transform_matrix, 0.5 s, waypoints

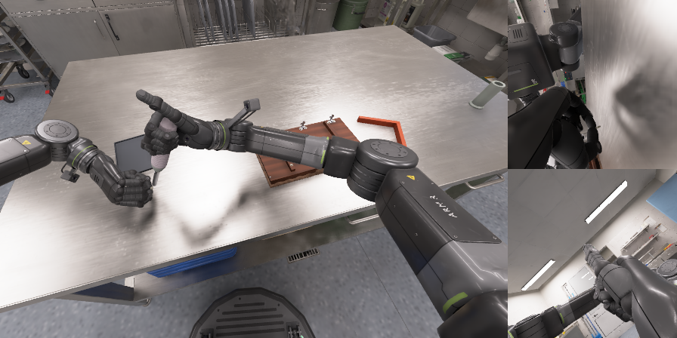R 376 148 245, -91 36 22, 42 74 52, 0, tips 65 95 80, 22 34 65, 5 31 59, -11 28 54, -27 36 70. L 433 225 28, 21 -79 -57, 97 26 0, 0, tips 18 -38 106, 19 -51 108, 7 -44 68, -10 -42 60, -21 -40 55. Base. Camera 158 -3 490, 58 -5 -81, -6 -100 1
right matrix: -0.020 0.420 -0.907 0.376 -0.565 0.744 0.357 0.148 0.825 0.520 0.222 0.245; gripper: 0.000; thumb: 0.065 0.095 0.080; index: 0.022 0.034 0.065; middle: 0.005 0.031 0.059; ring: -0.011 0.028 0.054; little: -0.027 0.036 0.070
left matrix: -0.148 0.966 0.212 0.433 0.554 0.259 -0.791 0.225 -0.819 0.001 -0.574 0.028; gripper: 0.000; thumb: 0.018 -0.038 0.106; index: 0.019 -0.051 0.108; middle: 0.007 -0.044 0.068; ring: -0.010 -0.042 0.060; little: -0.021 -0.040 0.055
base: 0.000 0.000 0.000

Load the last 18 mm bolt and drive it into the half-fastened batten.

right matrix: -0.025 0.411 -0.911 0.373 -0.563 0.748 0.353 0.148 0.826 0.522 0.212 0.244; thumb: 0.065 0.096 0.080; index: 0.022 0.035 0.061; middle: 0.005 0.036 0.057; ring: -0.012 0.031 0.052; little: -0.027 0.037 0.067
left matrix: -0.145 0.968 0.205 0.434 0.557 0.251 -0.792 0.225 -0.818 -0.001 -0.576 0.027; gripper: 0.001; thumb: 0.018 -0.041 0.105; index: 0.020 -0.048 0.106; ring: -0.010 -0.041 0.061
